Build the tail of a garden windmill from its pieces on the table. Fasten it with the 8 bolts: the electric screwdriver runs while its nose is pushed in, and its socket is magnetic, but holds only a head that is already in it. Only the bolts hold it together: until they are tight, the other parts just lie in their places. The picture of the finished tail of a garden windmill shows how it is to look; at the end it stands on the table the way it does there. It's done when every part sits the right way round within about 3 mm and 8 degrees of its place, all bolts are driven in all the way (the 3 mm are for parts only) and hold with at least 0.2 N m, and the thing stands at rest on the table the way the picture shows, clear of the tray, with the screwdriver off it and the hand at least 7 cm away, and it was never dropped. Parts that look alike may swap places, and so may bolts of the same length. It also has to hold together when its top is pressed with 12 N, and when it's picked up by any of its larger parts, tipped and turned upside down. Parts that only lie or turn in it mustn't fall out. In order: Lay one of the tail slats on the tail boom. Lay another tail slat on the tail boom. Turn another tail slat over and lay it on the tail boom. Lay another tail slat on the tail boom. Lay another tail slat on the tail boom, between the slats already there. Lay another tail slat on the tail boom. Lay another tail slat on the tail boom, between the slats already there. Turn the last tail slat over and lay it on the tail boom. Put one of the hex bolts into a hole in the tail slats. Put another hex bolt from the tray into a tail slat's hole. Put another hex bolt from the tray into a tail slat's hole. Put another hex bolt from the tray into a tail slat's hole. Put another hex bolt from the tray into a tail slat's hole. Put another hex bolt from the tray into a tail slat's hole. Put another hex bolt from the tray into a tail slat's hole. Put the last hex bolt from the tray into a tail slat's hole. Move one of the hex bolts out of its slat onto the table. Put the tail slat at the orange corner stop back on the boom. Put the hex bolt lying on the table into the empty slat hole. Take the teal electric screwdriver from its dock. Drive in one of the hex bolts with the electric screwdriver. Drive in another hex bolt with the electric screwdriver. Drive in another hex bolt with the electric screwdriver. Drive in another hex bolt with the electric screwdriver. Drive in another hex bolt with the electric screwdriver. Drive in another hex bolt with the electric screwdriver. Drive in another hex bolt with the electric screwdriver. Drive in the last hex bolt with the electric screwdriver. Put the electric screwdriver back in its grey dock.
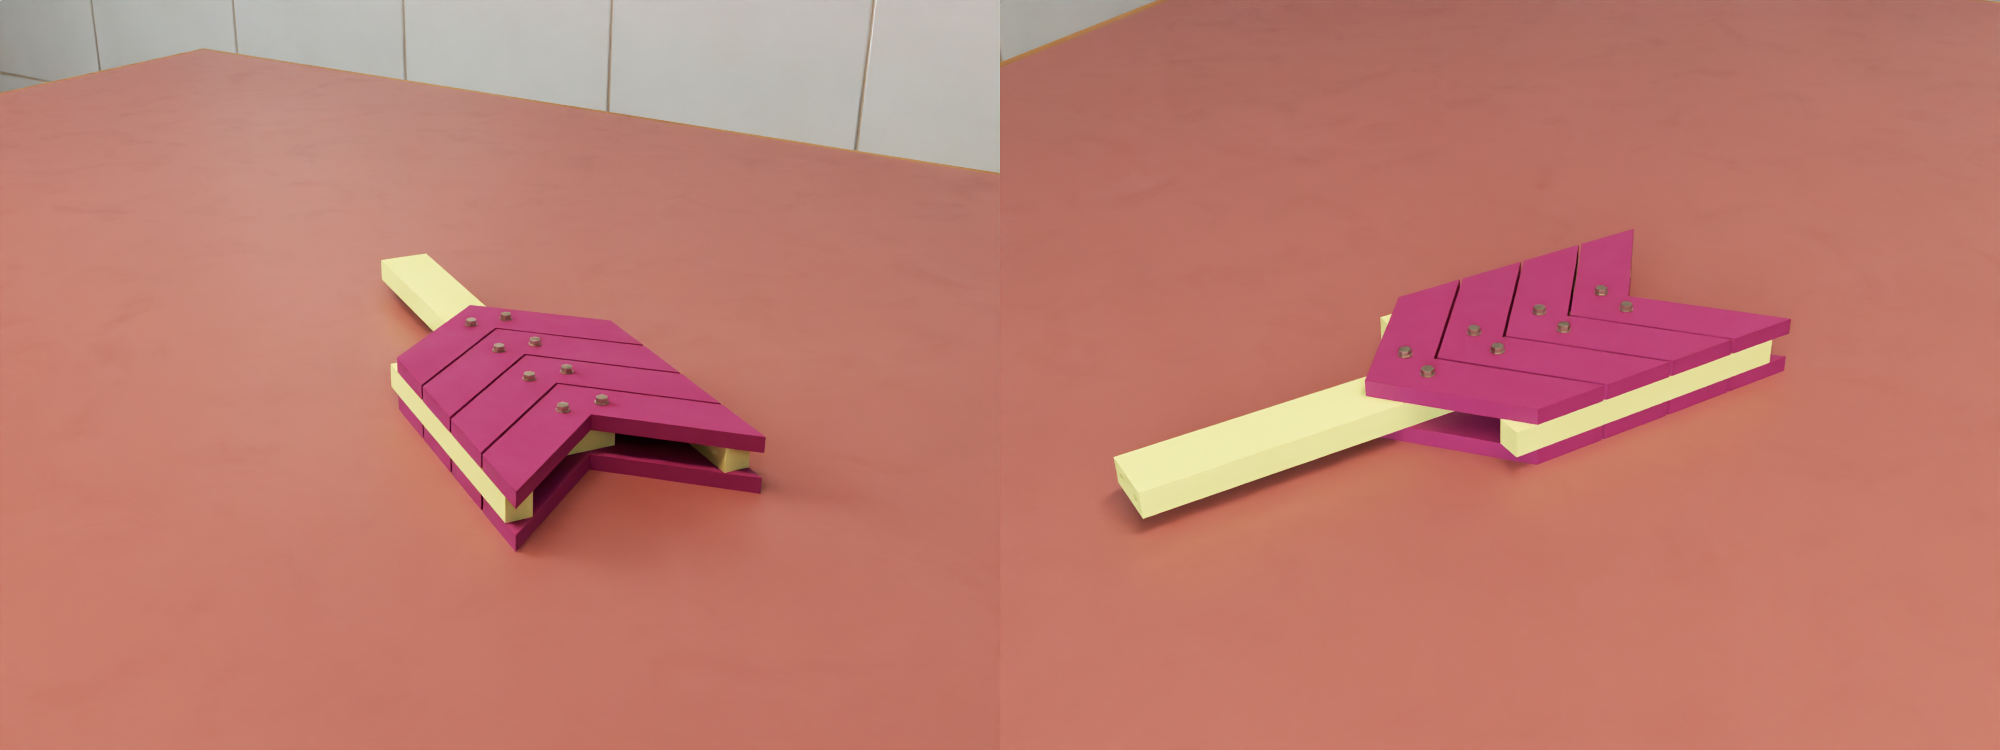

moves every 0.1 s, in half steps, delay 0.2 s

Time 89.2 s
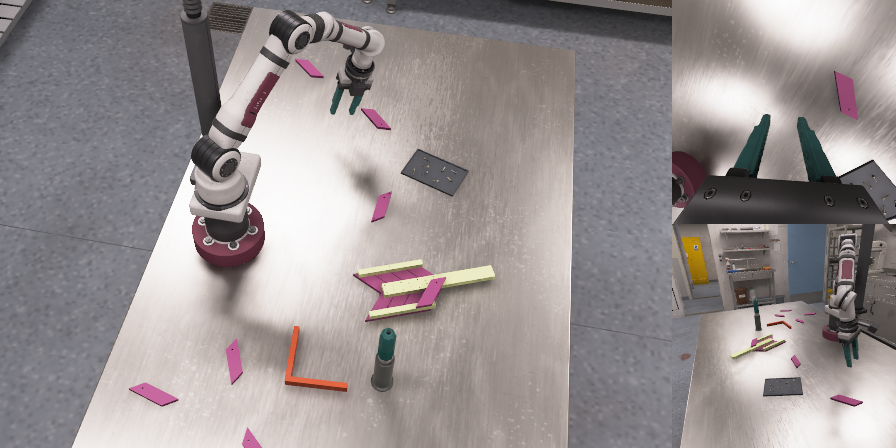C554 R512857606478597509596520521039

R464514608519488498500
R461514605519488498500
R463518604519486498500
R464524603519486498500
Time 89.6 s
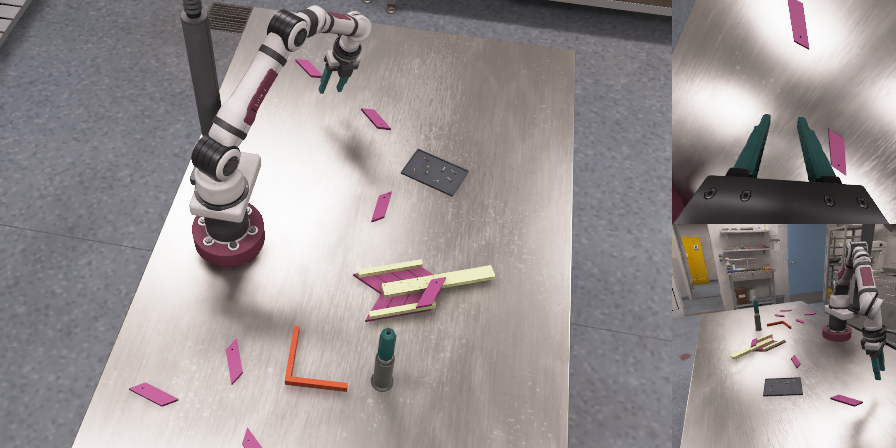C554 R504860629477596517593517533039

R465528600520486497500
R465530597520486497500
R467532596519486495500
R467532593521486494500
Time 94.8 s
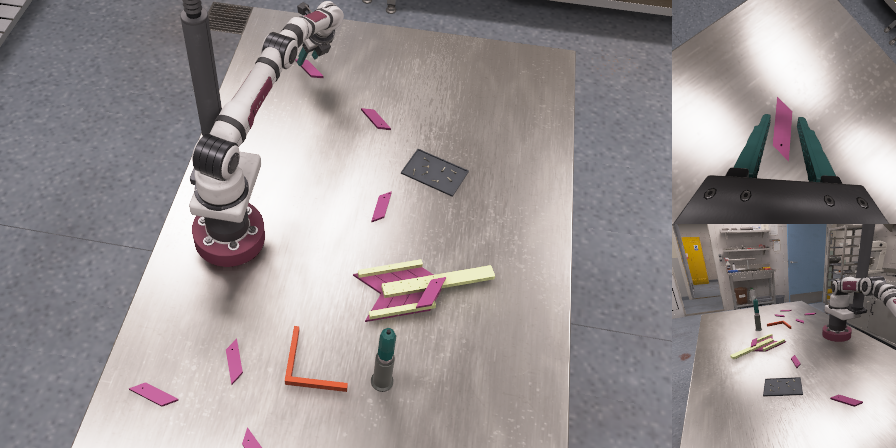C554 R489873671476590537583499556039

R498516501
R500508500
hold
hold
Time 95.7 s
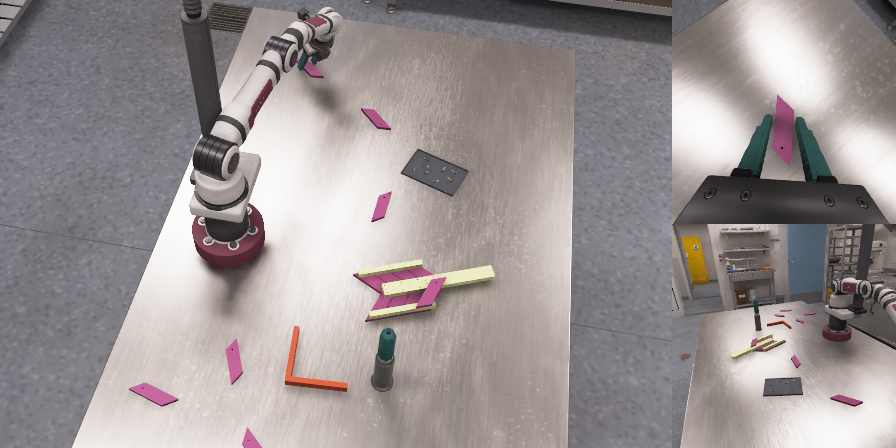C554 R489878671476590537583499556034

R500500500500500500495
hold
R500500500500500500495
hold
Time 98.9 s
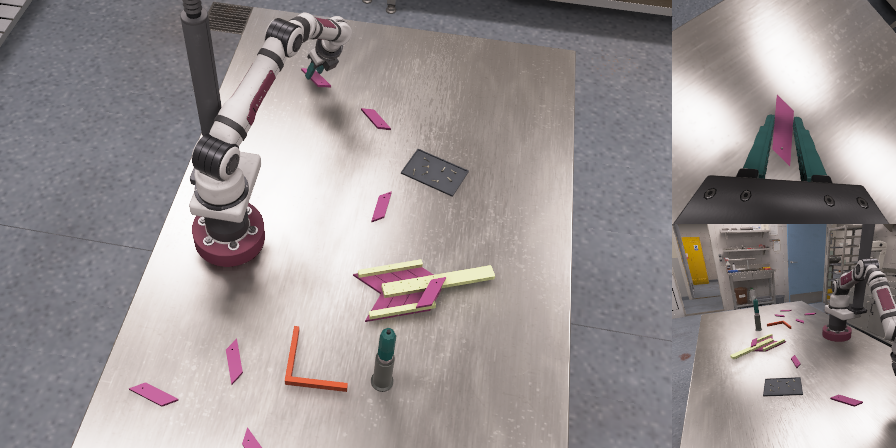C554 R495872653476590537581498558027

R530490397496494501500
R530490397497494500500
R530490397497494500500
R530492397496494501500
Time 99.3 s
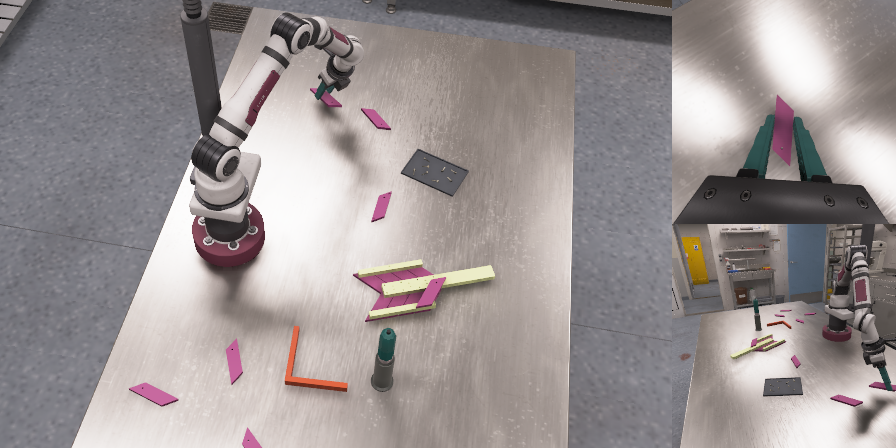C554 R502870630475590536579498561027

R530494397497494502500
R531494398498494501500
R531494401
R531496401497496500500
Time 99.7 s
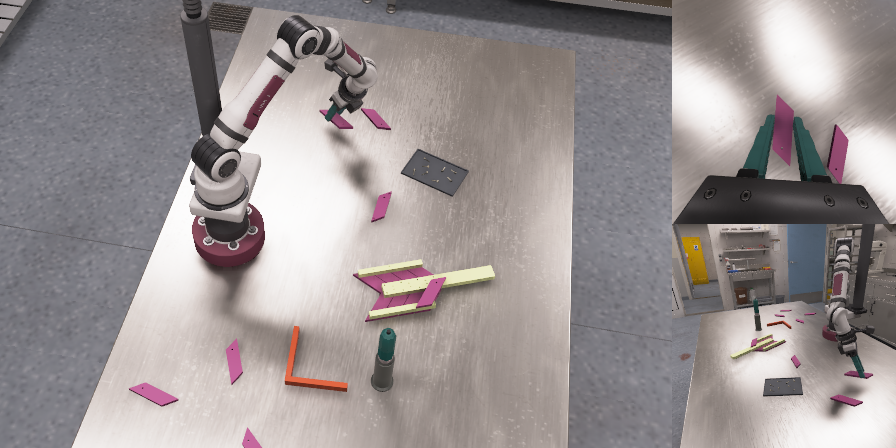C554 R508868608473590535577498564027

R531498401497494500500
R528498403497494500500
R525496403497494500500
R524496399
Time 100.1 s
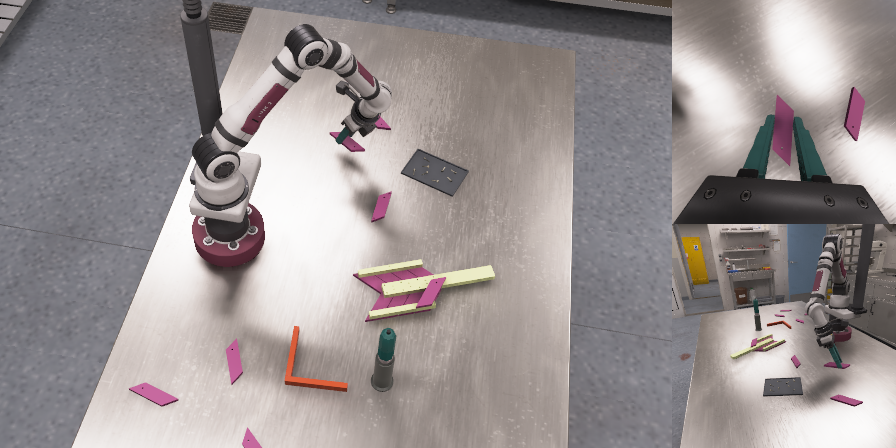C554 R515867587472590534575498566027

R528496393496496501500
R528498393496494501500
R526498395497494500500
R523500392497494500500
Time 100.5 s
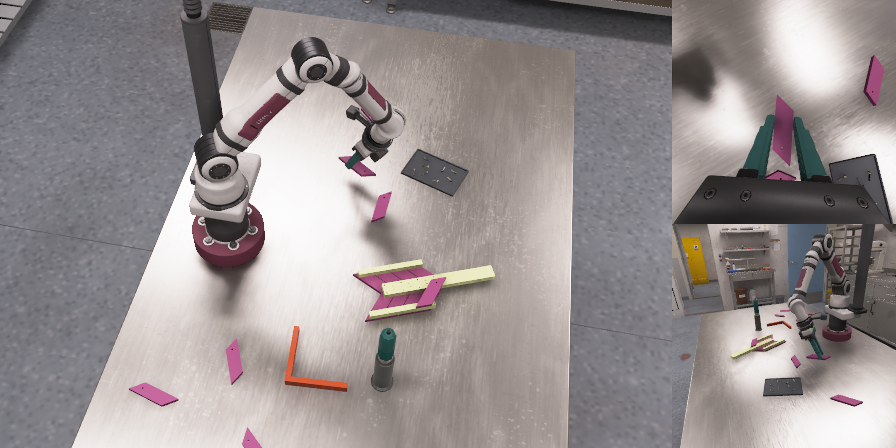C554 R521866565471590533573498568027

R525502388497494500500
R527504386497494500500
R527504386497494500500
R528504391
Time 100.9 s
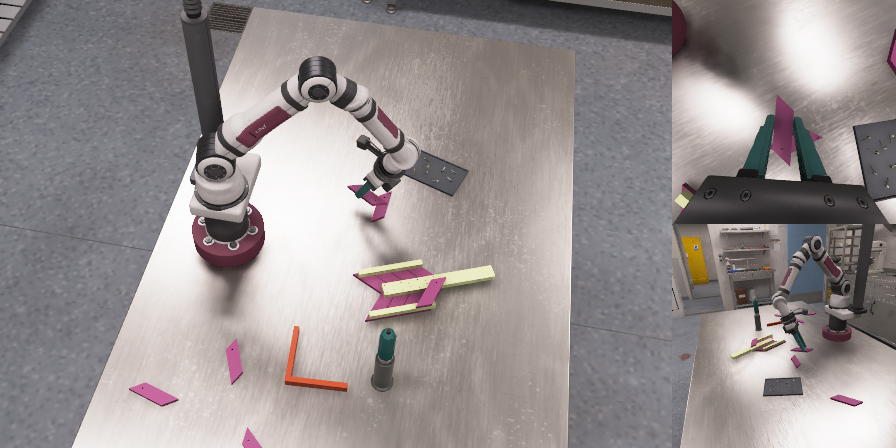C554 R526866542470590532570498571027

R530502394496496501500
R528504393498494501500
R525508393498492501500
R523508397497492500500
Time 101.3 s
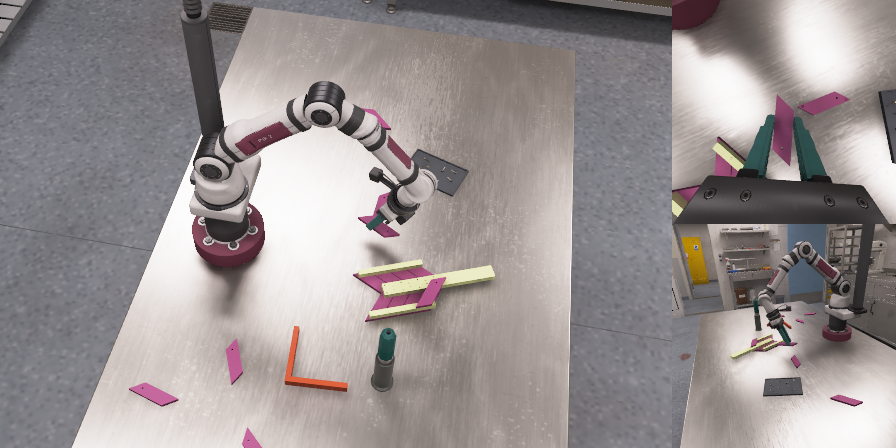C554 R532866518469590531568498573027

R521508404497494500500
R517508422497496500500
R512508444497496500500
R508506471
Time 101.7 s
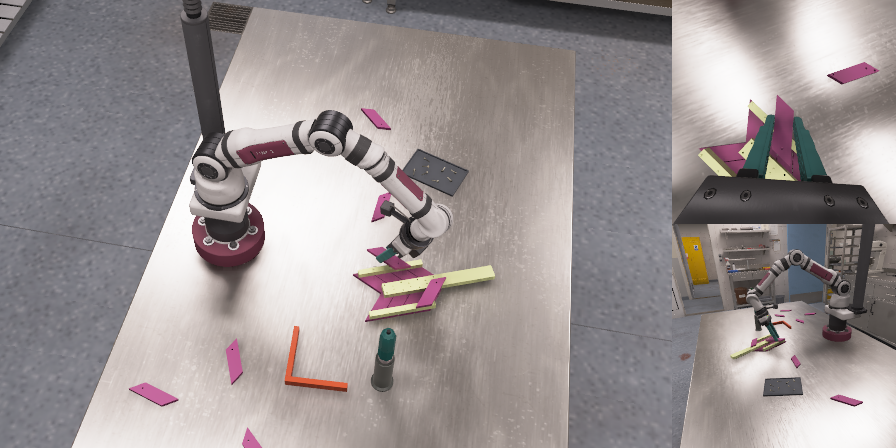C554 R536867497467590530565498576027

hold
hold
hold
hold
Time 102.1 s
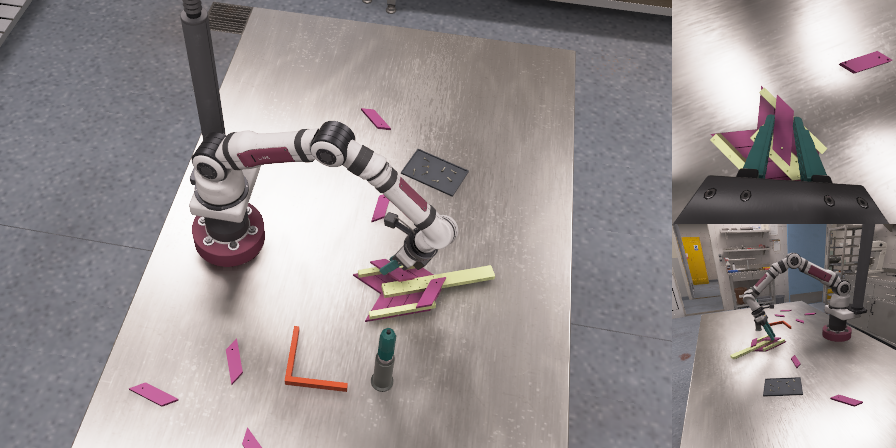C554 R538868492467590528563499577027

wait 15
R499502498
R499508496
R499512496
R500514497
R502512499
R502508499
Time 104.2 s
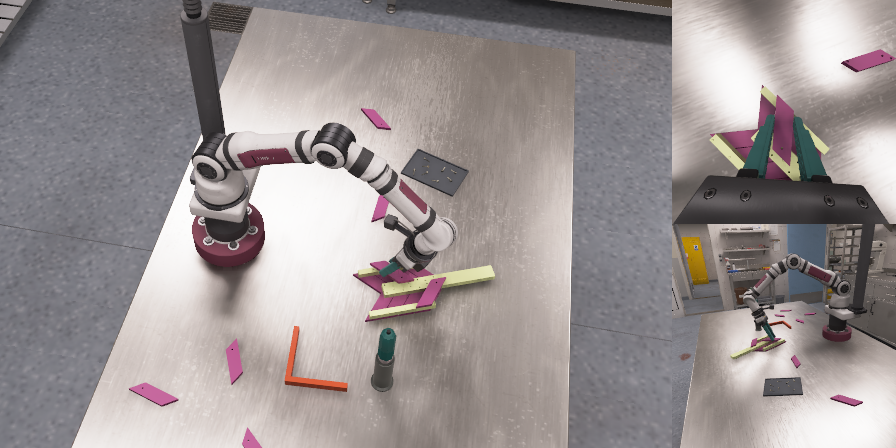C554 R538870491467590528564499577027

R500506500
hold
R500502500
hold
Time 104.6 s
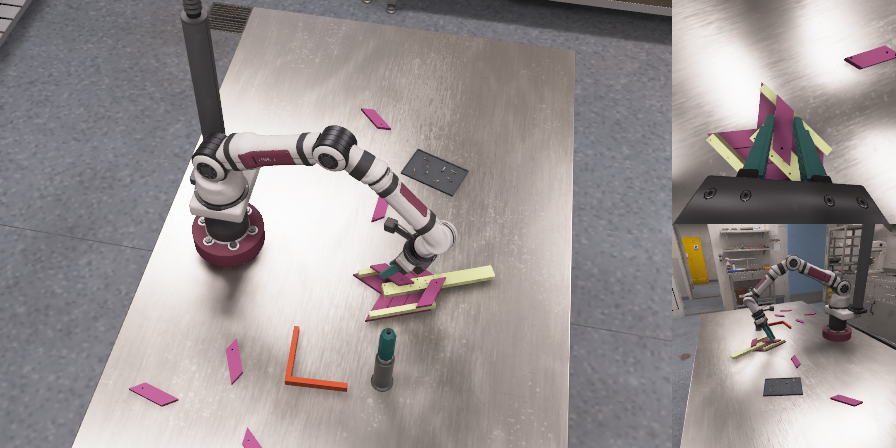C554 R538872491467590528564499577027

R500500500500500500514
R500500500500500500508
hold
hold
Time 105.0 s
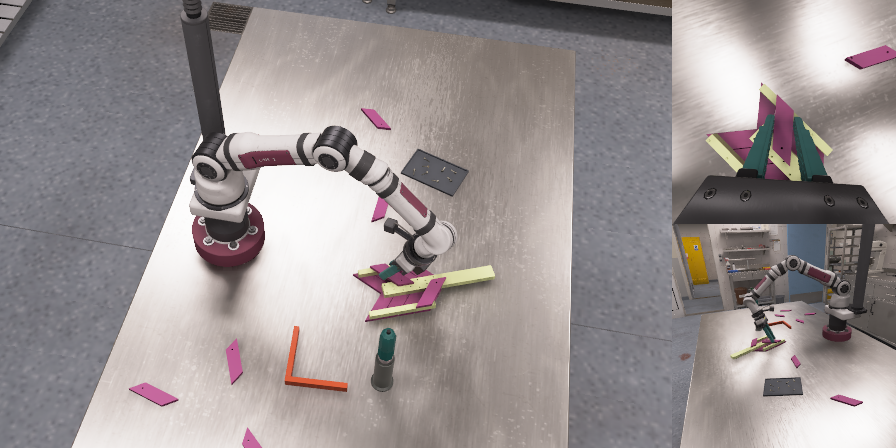C554 R538872491467590528564499577035

hold
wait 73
R501494502
R504488502497502500504
R512486508490508500500
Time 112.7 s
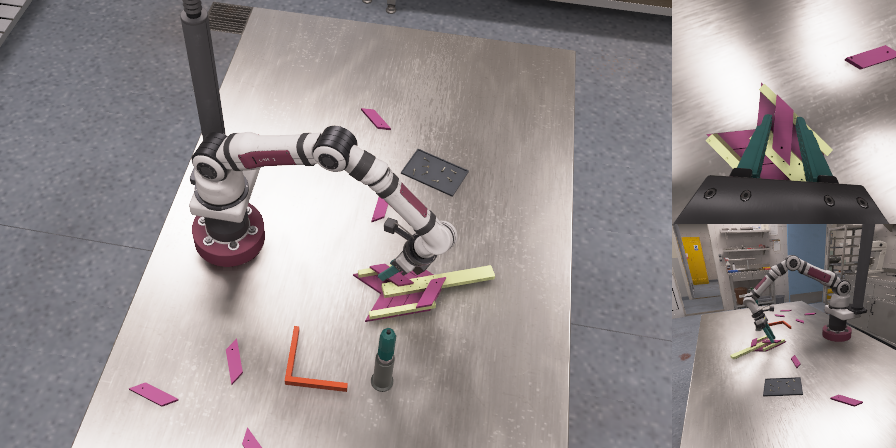C554 R538872491467590528564499577035

R524484517483514501500
R537484530474522500500
R545486543466528499500
R545490556463532499500
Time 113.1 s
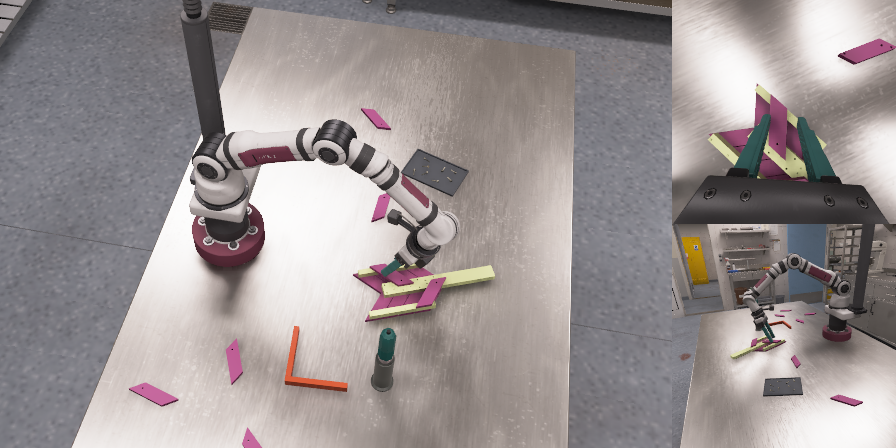C554 R542869494468592522569507572039

R539492568462534497500
R530494576462534494500
R518498580465532492500
R508500583467532491500
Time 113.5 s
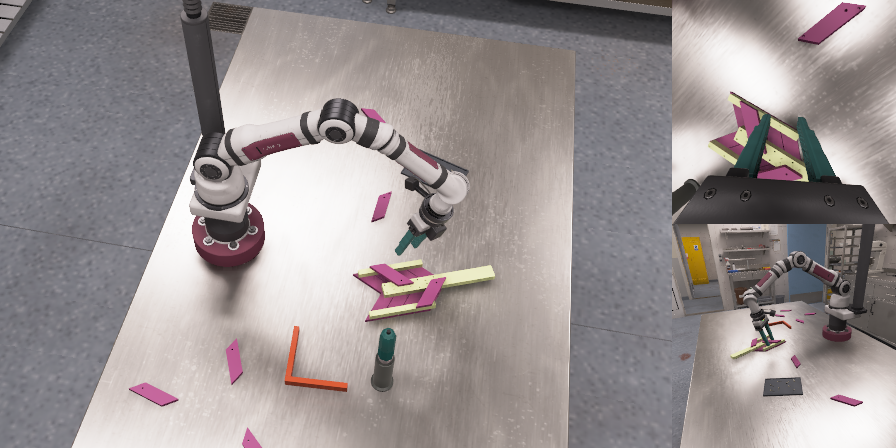C554 R550866507472596502584523549039

R501502584466532489500
R494504582466534486500
R487508580468534485500
R477512577466534483500
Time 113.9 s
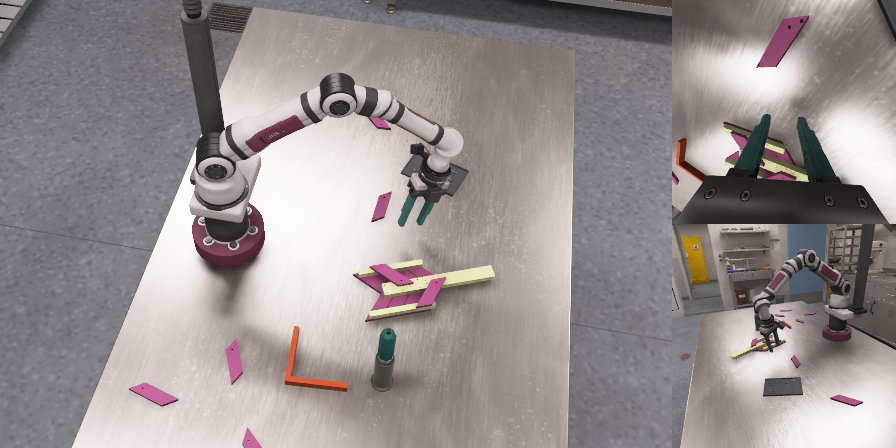C554 R552866523477596484593527524039

R469516573465532482500
R463520560467532481500
R461522547471530480500
R461520534476524483500
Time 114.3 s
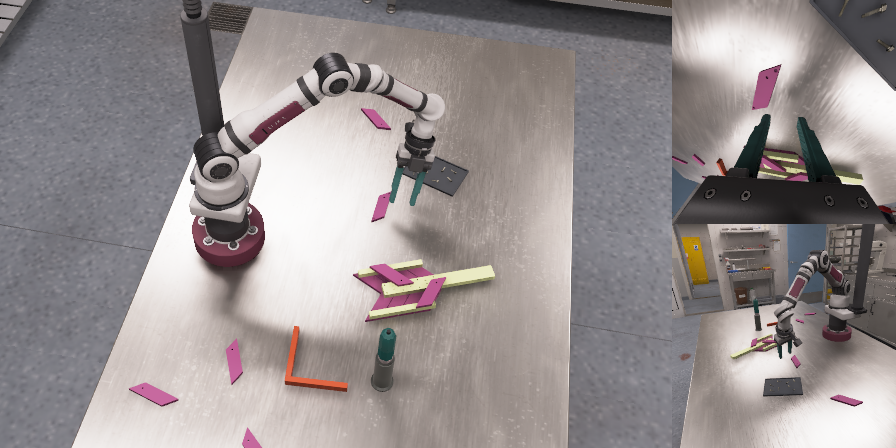C554 R547869540482591464598517494039

R468514523482518487500
R482506512491512492500
R493502503
hold
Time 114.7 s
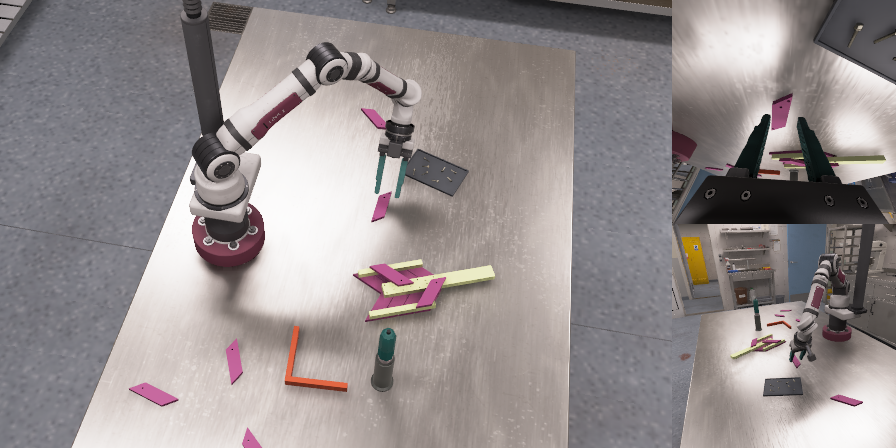C554 R539873548487585449597500474039

hold
hold
hold
hold
hold
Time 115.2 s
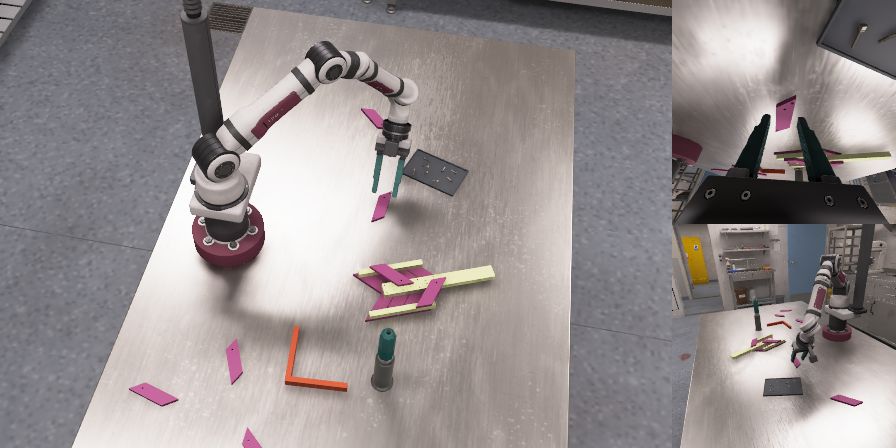C554 R538873548486585449596499473039

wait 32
R500506500
R500518500
R500524500
R500520500500498500500
R500514503
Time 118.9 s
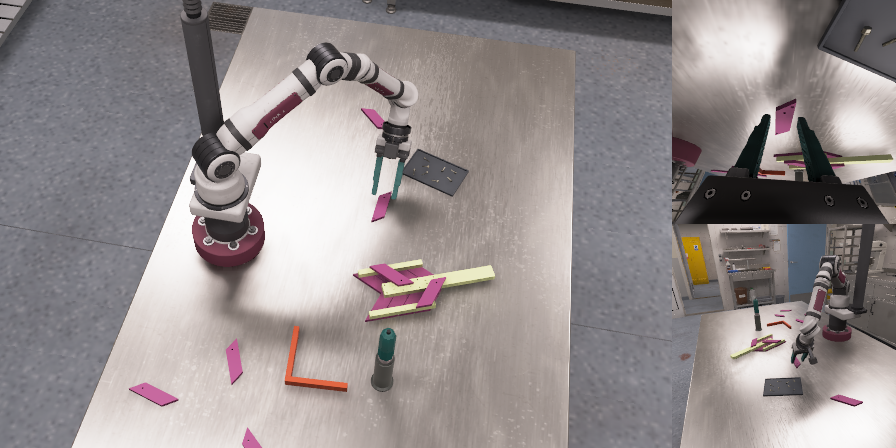C554 R538875548486585449596500473039

hold
hold
R502500499500500500497
hold
R500500500
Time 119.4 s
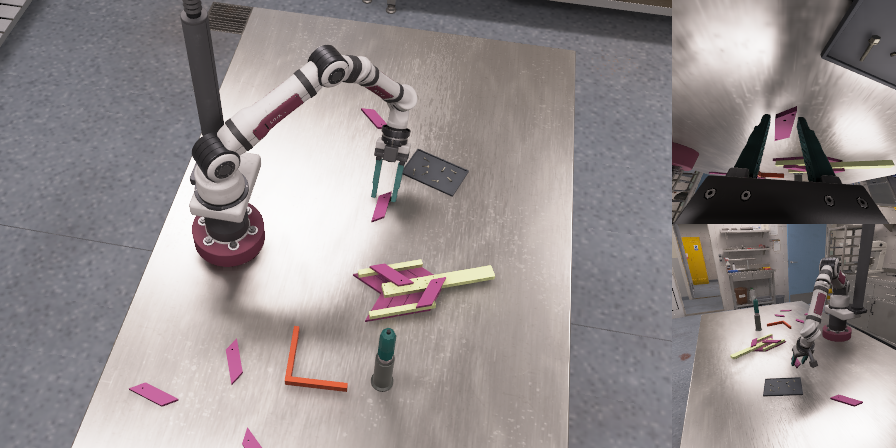C554 R538878549486585449596500473039

R500500500500500500497
hold
R500500500500500500497
hold
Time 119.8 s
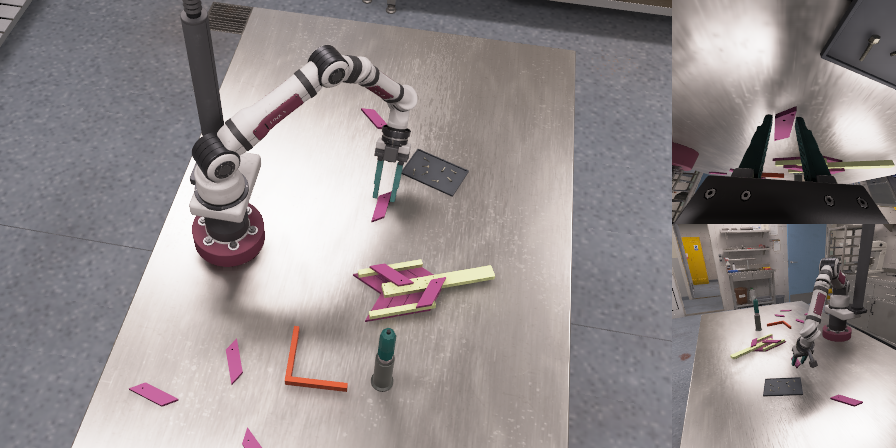C554 R538878549486585449596500473033

R500500500500500500497
hold
R500500500500500500497
hold
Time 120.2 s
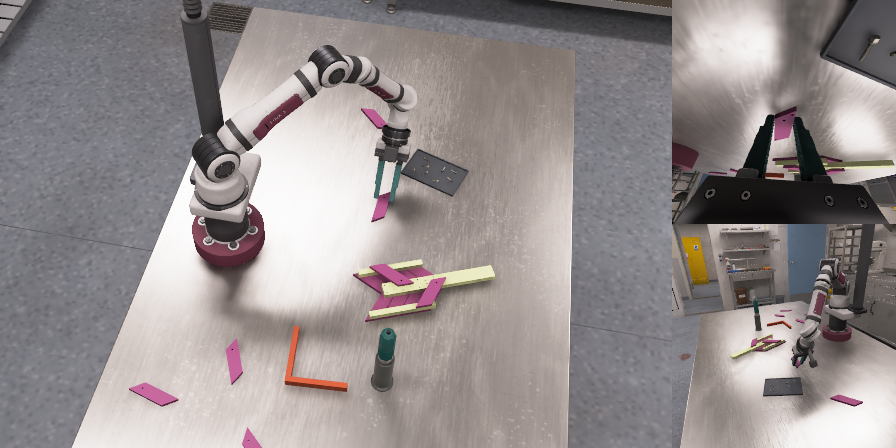C554 R538878549486585449596500473027

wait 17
R500498500
R499490498503500500500
R499480498508498501500
R500466497519496505500
R502456496530496509500
R503452495540494512500
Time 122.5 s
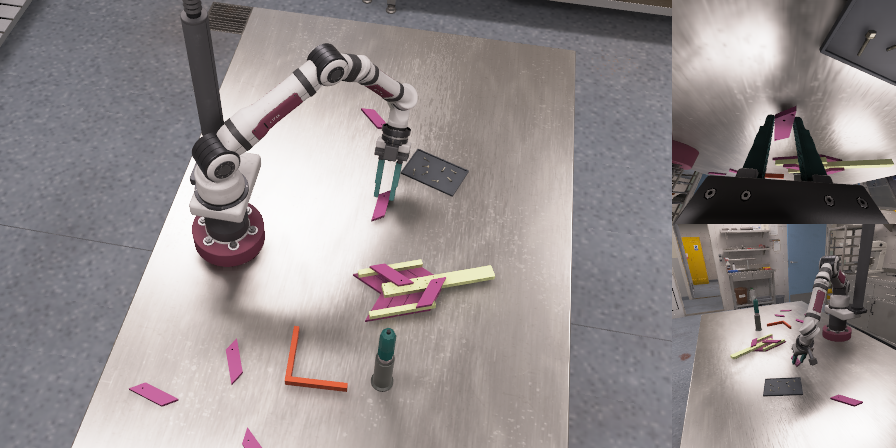C554 R538876548486586451597501474027

R504452492547490511500
R504454486552490510500
R506456485552490510500
R507462487552488510500
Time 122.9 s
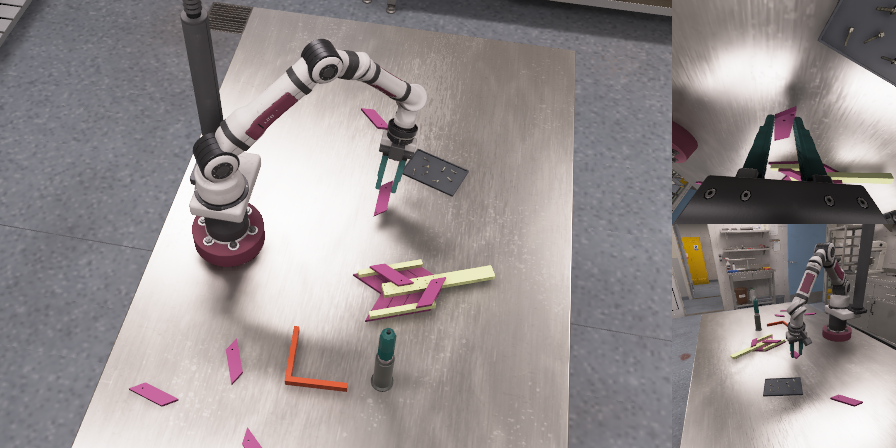C554 R539865547481596481597516483027

R507468487552488507500
R509472485552490504500
R507476484552490504500
R506482485552490502500
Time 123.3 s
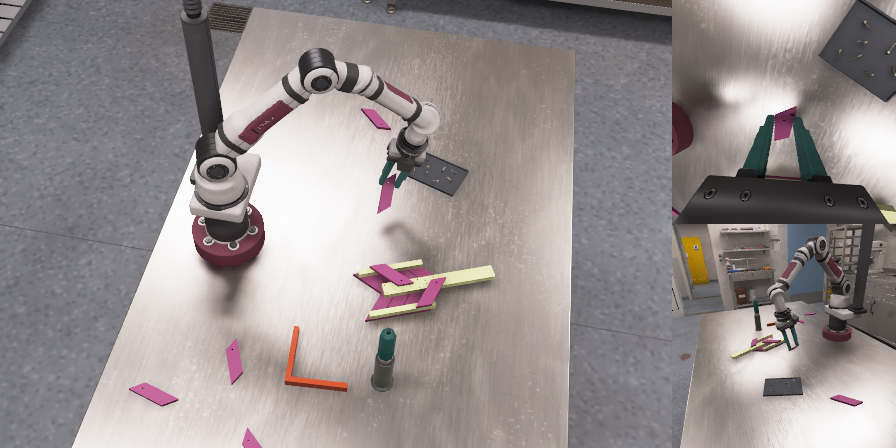C554 R540858544476596513597524497027

R505486483554490500500
R506492482553490499500
R507496484553492499500
R506504485553494499500
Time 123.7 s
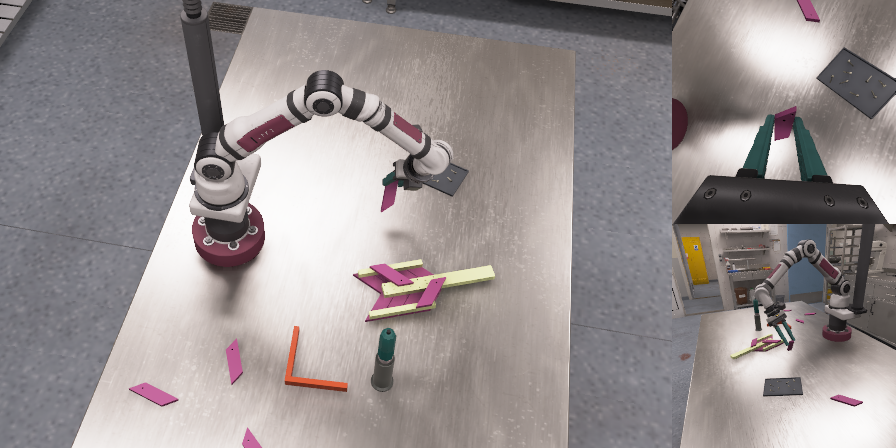C554 R542853540473583548596523514027

R506510485553494496500
R505516483552496494500
R505520483549496494500
R504520486542498495500
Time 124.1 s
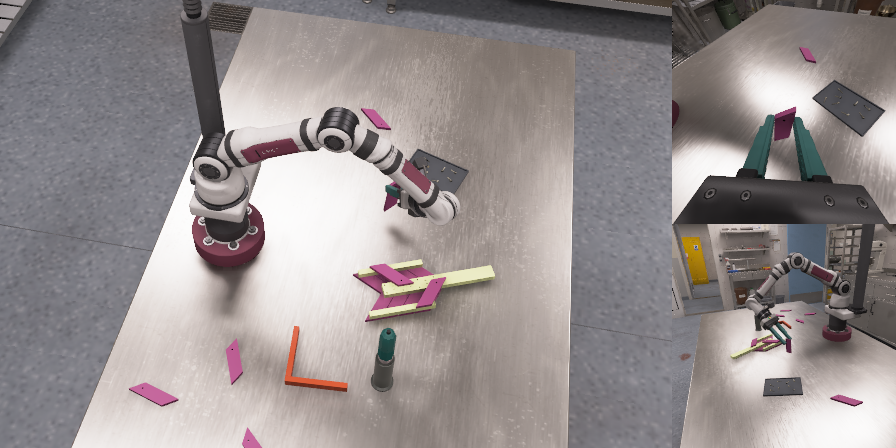C554 R543854536471559576595513527027

R504516492530500496500
R502510496517500499500
hold
hold
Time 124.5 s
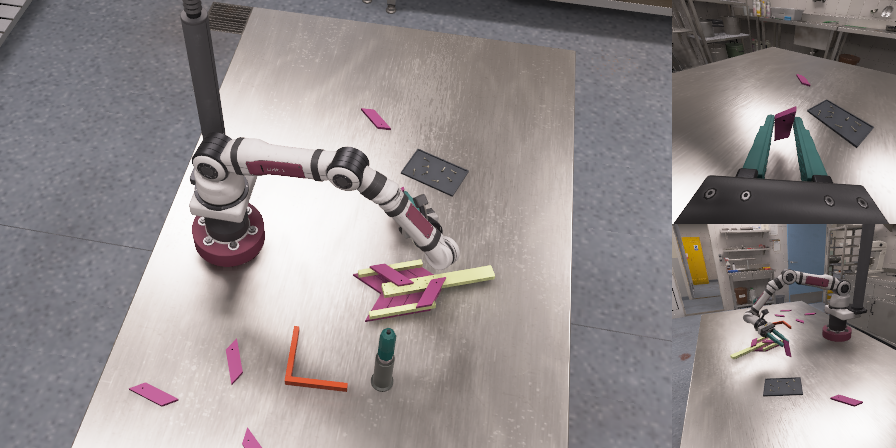C554 R544858534471534590595501531027

hold
hold
hold
hold
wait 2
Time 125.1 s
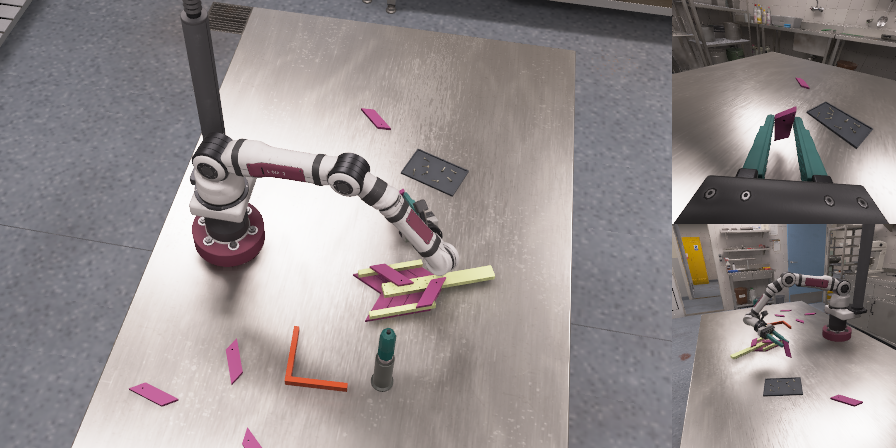C554 R544858533471532590595500531027

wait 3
R500502500
R500508500
R499514498
R501518494
R504518489
R508514481498500497500
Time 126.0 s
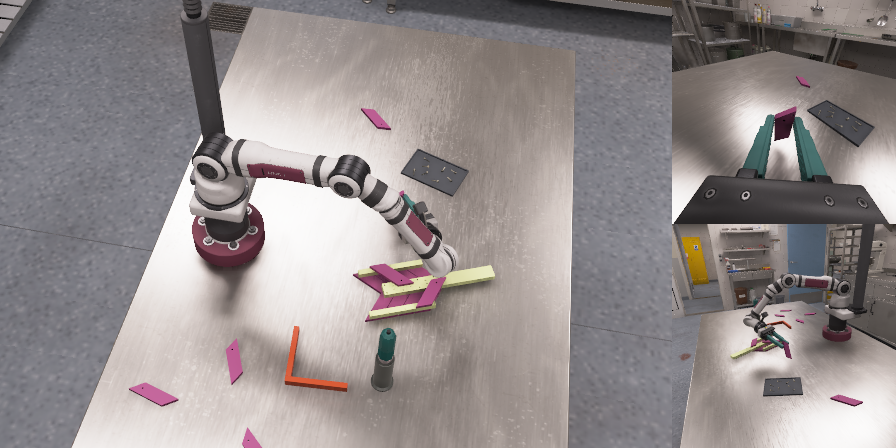C554 R544860533471531590595500531027

R508514475492500496500
R507516474479500493500
R507516474468500489500
R507516477462500487500
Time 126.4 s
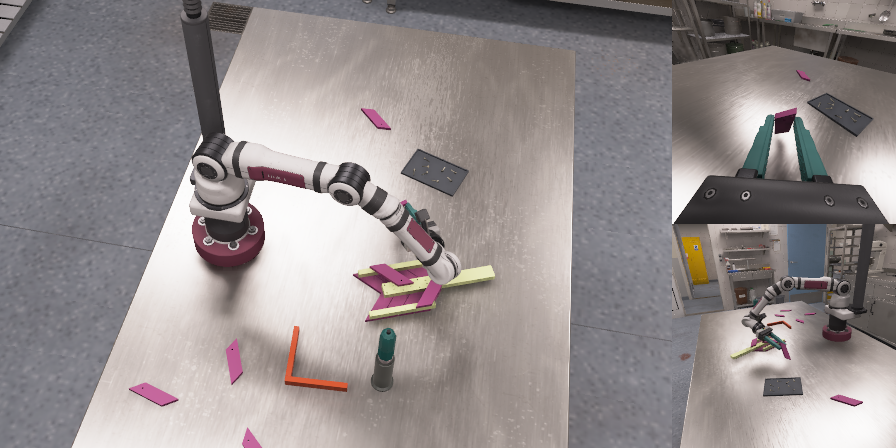C554 R546863529471535589595500531028

R508516478459500487500
R507518479456500487500
R506518482456500487500
R505520483458498485500
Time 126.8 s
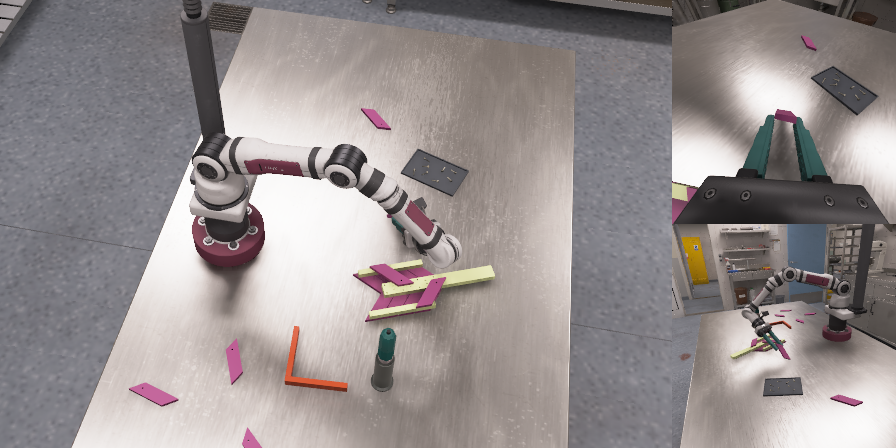C554 R547867524476561575595500531028

R505520483458498485500
R505522483456500487500
R504522486456500487500
R504524489458500485500
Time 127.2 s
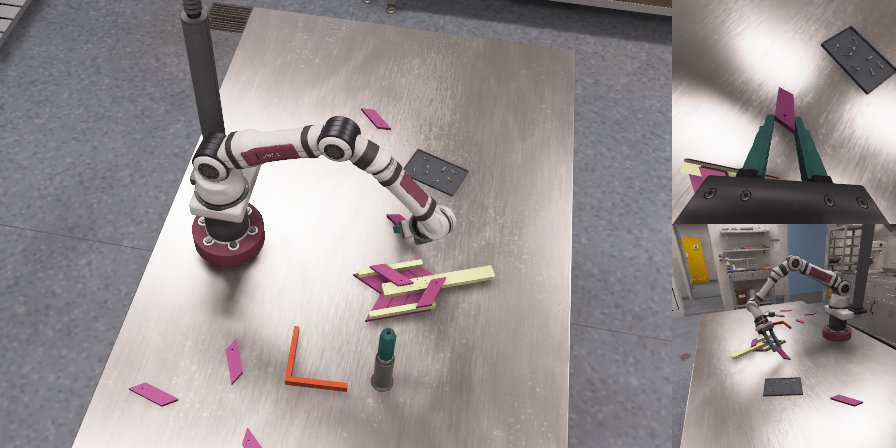C554 R548871520483584552595499531028

R503524490458500485500
R503522490458500485500
R502520493459500487500
R502518496466500489500
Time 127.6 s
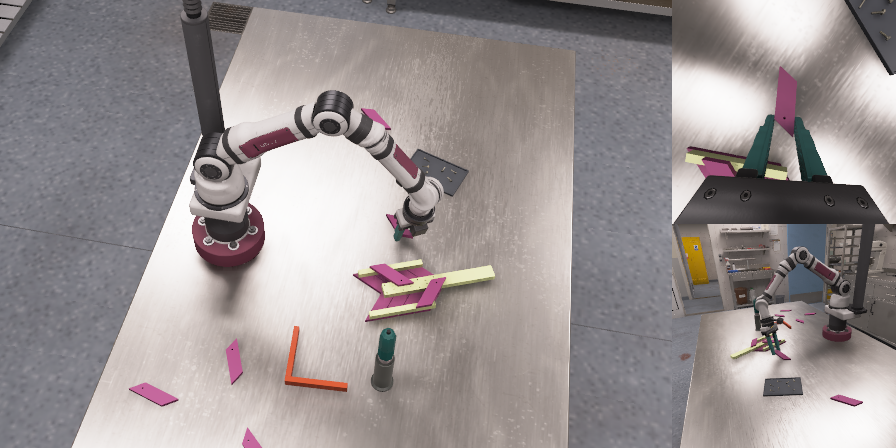C554 R549876518493597523595499531027

R503514498475500492514
R502508499486500496511
hold
hold
